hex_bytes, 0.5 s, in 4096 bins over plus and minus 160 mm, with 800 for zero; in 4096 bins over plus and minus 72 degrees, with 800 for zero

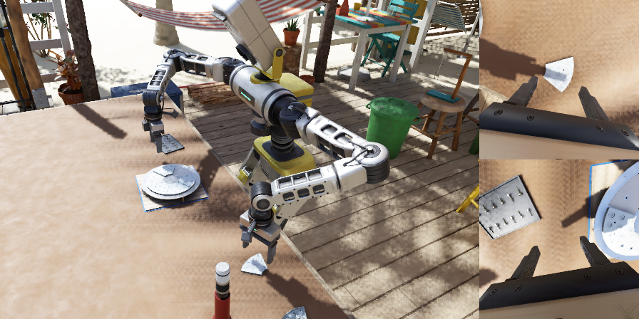R -313 789 1274, -1 100 0, 46 1 -89, 78. L 84 813 737, 1 100 0, -75 1 66, 80. Base. Camera 873, 2 55 83, 100 -4 0

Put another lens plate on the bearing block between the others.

8008008008008008004B58167BB8367FD80180B458800800800
